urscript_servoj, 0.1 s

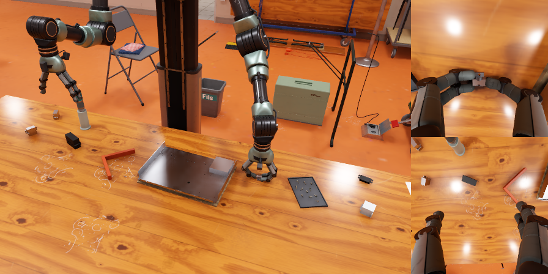R joints 6 0 109 0 -114 -90, 432 -237 273, 0 0 -100, 0 100 0, 126, tips 0 -75 146, 12 74 147, -12 74 147. L joints 2 27 47 31 -54 73, 330 495 -1, -1 3 -100, 6 -100 -3, 15, tips 0 17 128, 12 -15 130, -12 -15 130. Torso joints 932. Base. Camera 1276 589 827, -78 -25 -57, -32 95 2
servoj([0.0986, -0.0010, 1.8979, -0.0026, -1.9965, -1.5722]) # right
rq_move(0) # right
set_thumb([0.000, -0.075, 0.146]) # right
set_index([0.012, 0.074, 0.147]) # right
set_middle([-0.012, 0.074, 0.147]) # right
servoj([0.0395, 0.4659, 0.8220, 0.5473, -0.9453, 1.2727]) # left
rq_move(225) # left
set_thumb([0.000, 0.017, 0.128]) # left
set_index([0.012, -0.015, 0.130]) # left
set_middle([-0.012, -0.015, 0.130]) # left
set_torso([0.932])
set_base([0.000, 0.000, 0.0000])

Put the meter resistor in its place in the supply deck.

servoj([0.0991, -0.0021, 1.8972, -0.0040, -1.9966, -1.5726]) # right
servoj([0.0444, 0.4642, 0.8109, 0.5463, -0.9395, 1.2686]) # left
rq_move(234) # left
set_thumb([0.000, 0.015, 0.128]) # left
set_index([0.012, -0.012, 0.129]) # left
set_middle([-0.012, -0.013, 0.130]) # left
set_base([0.000, 0.000, -0.0003])
